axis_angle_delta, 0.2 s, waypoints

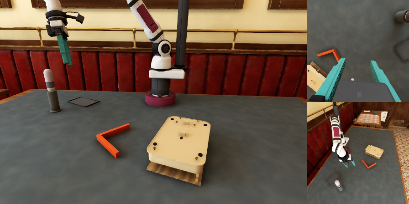R 257 -358 248, 16 18 -97, -92 -32 -22, 55. Camera 898 12 334, -93 -5 -35, -6 100 1

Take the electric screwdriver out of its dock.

position: -2.6 -4.8 -0.2; rotation: -0.99 0.13 -0.05 9.2
